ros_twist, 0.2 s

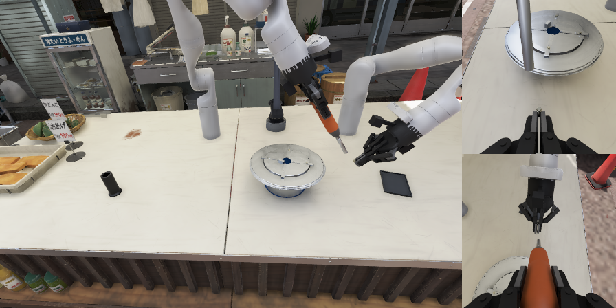R 474 65 317, 0 55 -84, 100 8 6, 31. L 467 218 139, 0 -66 -75, -100 4 -3, 2. Camera 1041 -112 574, -81 -11 -58, -8 99 -8

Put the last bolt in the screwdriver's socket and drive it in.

right_twist: {linear: {x: 0.002, y: 0.018, z: -0.039}, angular: {x: 0.04, y: 0.01, z: 0.01}}
right_gripper: {position: 0.022}
left_twist: {linear: {x: 0.023, y: -0.056, z: 0.044}, angular: {x: -0.21, y: 0.14, z: 0.13}}
left_gripper: {position: 0.000}
